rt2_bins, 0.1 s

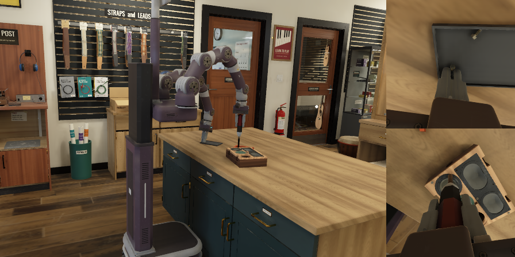R 478 -90 213, 0 1 -100, 79 -61 0, 32. L 440 319 18, -23 -10 -97, 40 -91 0, 2. Base. Camera -626 -1690 554, 43 88 -19, 90 -43 3

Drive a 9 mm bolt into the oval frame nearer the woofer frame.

0 128 128 126 128 128 128 255 128 128 128 128 128 128 255 128 128 128
